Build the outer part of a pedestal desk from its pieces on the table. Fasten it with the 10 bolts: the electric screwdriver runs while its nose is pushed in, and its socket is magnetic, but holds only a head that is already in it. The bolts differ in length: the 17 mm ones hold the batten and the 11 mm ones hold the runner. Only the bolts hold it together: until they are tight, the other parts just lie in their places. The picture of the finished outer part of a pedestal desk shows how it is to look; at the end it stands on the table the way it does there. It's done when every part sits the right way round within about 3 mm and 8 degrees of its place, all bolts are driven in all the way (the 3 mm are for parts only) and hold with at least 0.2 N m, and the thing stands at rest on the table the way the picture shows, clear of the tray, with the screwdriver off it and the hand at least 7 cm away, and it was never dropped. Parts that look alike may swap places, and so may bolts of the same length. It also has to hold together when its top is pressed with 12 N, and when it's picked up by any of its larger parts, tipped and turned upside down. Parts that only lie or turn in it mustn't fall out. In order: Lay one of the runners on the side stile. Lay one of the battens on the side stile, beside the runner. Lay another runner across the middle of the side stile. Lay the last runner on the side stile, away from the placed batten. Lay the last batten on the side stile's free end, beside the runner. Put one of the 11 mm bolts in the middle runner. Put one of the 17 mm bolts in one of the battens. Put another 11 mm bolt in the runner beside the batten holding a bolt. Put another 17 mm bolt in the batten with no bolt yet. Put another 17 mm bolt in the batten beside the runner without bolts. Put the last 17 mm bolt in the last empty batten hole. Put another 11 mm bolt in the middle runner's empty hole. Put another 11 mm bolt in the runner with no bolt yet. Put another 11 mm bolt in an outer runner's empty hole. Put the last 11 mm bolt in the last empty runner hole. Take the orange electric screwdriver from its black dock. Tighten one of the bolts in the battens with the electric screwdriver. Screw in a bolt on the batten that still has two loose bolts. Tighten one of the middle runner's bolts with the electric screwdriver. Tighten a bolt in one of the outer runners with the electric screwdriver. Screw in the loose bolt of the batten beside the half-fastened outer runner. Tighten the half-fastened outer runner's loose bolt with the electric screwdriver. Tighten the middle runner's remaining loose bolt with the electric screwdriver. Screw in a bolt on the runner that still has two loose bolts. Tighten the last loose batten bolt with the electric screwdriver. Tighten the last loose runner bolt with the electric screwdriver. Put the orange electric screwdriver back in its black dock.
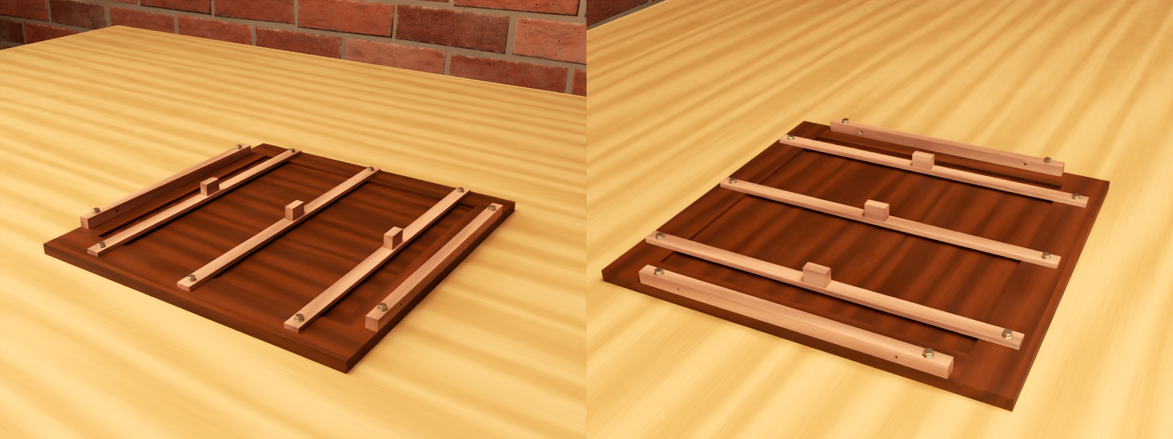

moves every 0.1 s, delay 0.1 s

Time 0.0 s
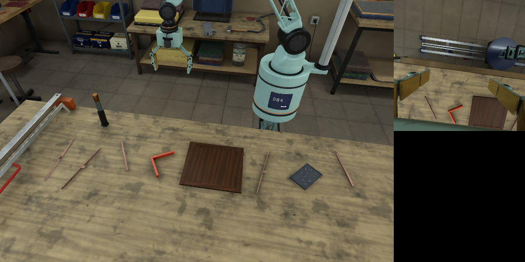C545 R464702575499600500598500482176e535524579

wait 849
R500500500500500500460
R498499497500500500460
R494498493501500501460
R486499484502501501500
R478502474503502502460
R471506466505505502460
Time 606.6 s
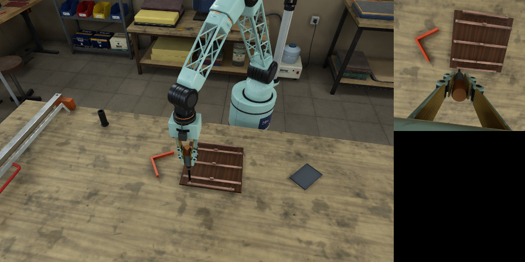C545 R489733438502600493598496481030e543578520

hold
hold
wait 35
R500500500
R500502501
R501504502
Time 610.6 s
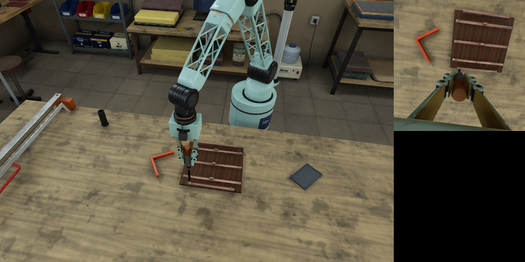C545 R489733438502600493598497481030e543578520

R501506502
R501507501
R500507501
R501506501
R501504500
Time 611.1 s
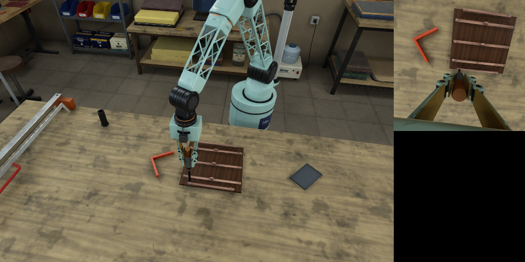C545 R489737439502600493598497481030e542579518

R500502499
hold
R500500500
hold
hold
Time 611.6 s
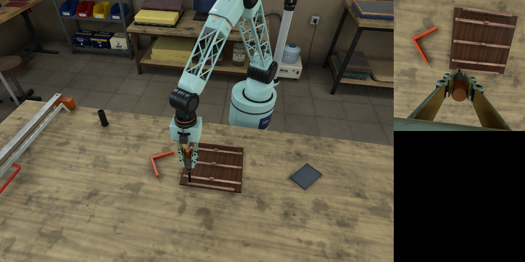C545 R490738439502600493598496481030e542580518

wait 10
R500500500
R500503500
R500505500
hold
hold
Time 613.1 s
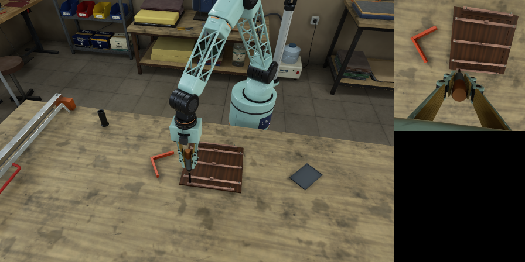C545 R490739439503600493598496481030e541580517

R500500500500500500500
R500499500
hold
hold
hold
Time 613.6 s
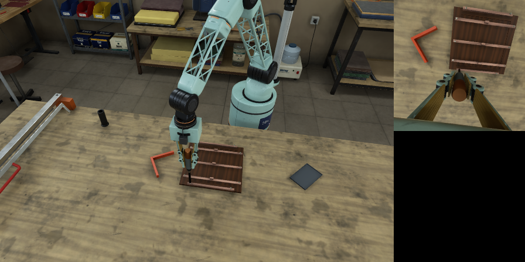C545 R490739439503600493598496481030e541580518

hold
hold
hold
hold
R500499499501500500500
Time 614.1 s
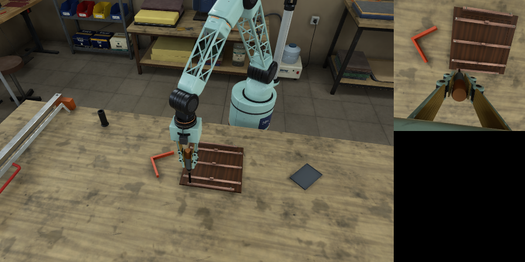C545 R490739439503600493598496481030e541580518

R501499496503500501500
R502498494504500502500
R503498494504500502500
R503499495503500502500
R502502497
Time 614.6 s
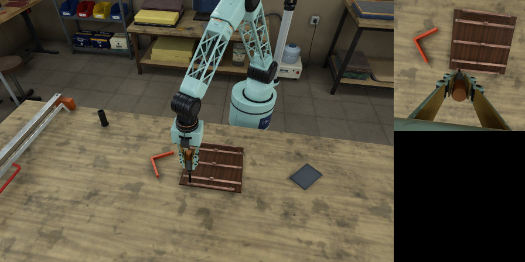C545 R491739436500600499598500481030e543582513

R501503500
R500504501
R500505501
hold
hold
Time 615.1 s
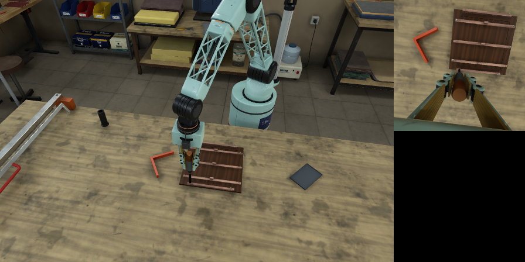C545 R491740436500600500598500481030e543582513

hold
hold
hold
hold
hold
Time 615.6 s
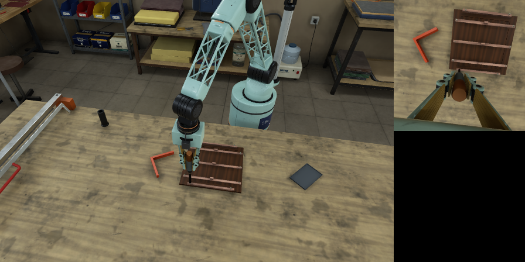C545 R491740436500600500598500481030e543582513

hold
hold
R500501500
R500499500
R500499500
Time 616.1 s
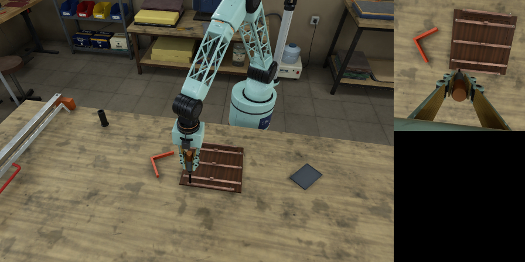C545 R491739436500600500598500481030e543582513

hold
hold
hold
hold
hold
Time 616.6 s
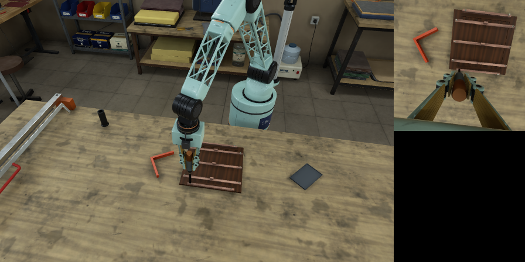C545 R491739436500600500598500481030e543582513

hold
hold
hold
hold
hold
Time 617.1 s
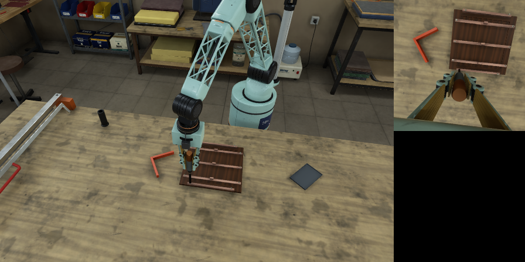C545 R491739436500600500598500481030e543582513

hold
hold
hold
hold
hold
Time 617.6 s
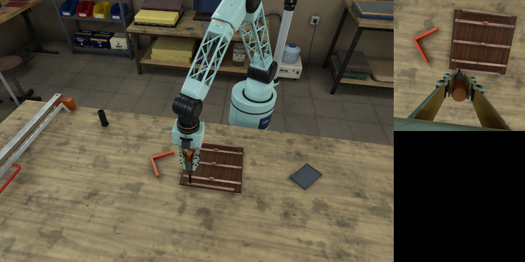C545 R491739436500600500598500481030e543582513

hold
hold
hold
hold
hold
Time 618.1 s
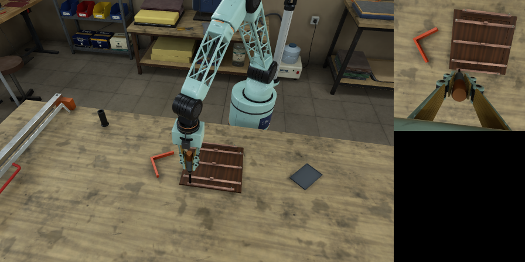C545 R491739436500600500598500481030e543582513

hold
hold
hold
hold
hold
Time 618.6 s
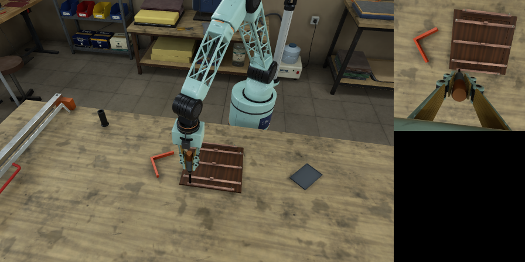C545 R491739436500600500598500481030e543582513

hold
hold
hold
hold
hold
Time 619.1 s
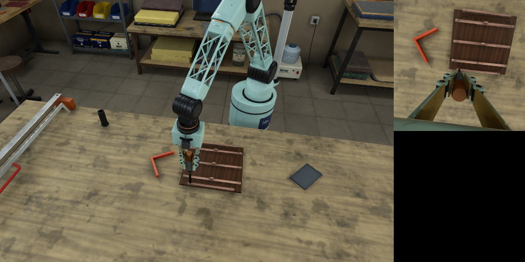C545 R491739436500600500598500481030e543582513

hold
hold
hold
hold
hold
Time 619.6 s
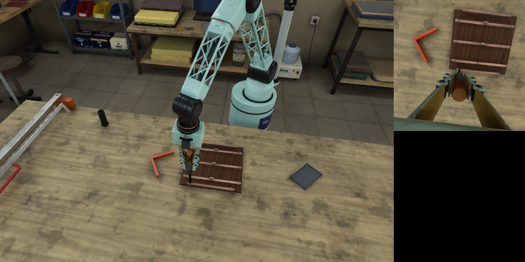C545 R491739436500600500598500481030e543582513

hold
R500502500
R500504500
R500506500
hold
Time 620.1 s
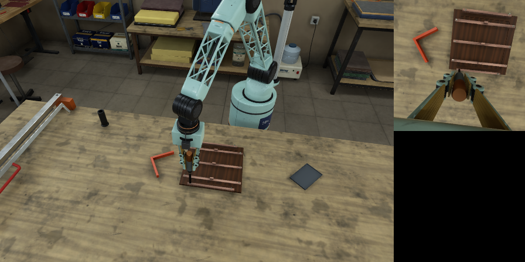C545 R491740436500600500598500481030e542583513

R500505500
hold
hold
R500504500
hold
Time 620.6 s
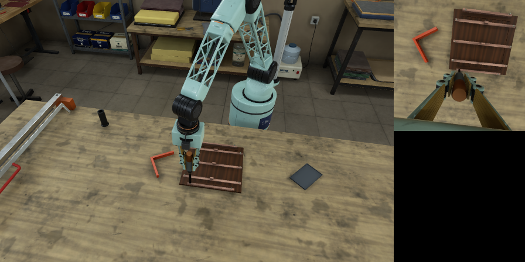C545 R491740436500600500598500481030e542583512

R500505500
hold
R500505500
hold
R500505501
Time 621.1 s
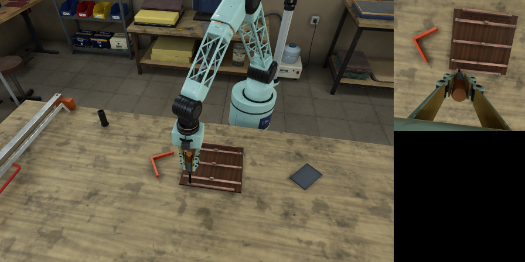C545 R491741436500600500598500481030e542583512

hold
R500506500
hold
R500505500
hold
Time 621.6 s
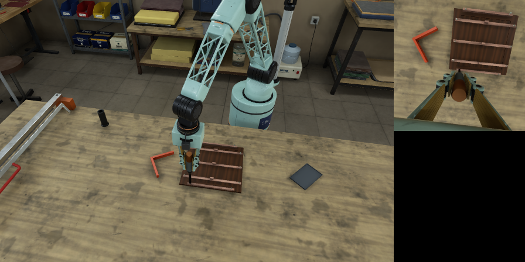C545 R491741436500600499598500481030e542583512

hold
hold
hold
R500505500
R500505500
